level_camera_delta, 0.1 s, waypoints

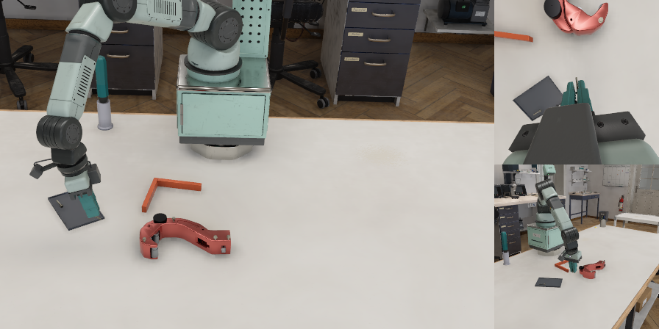R -314 992 1256, 23 97 5, 18 1 -98, 8. Camera 1091, 3 56 83, 100 -5 0

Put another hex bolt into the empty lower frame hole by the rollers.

R544492484496518538497
